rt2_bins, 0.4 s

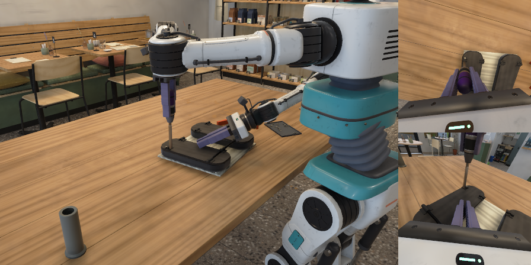R 399 286 59, 44 78 -44, 87 -49 0, 8. L 445 385 185, 1 0 -100, 60 -80 0, 32. Base. Camera -483 880 565, 76 -51 -40, -55 -83 0

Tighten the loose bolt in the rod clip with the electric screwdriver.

0 128 128 128 128 128 128 237 127 128 126 128 129 128 255 128 128 128
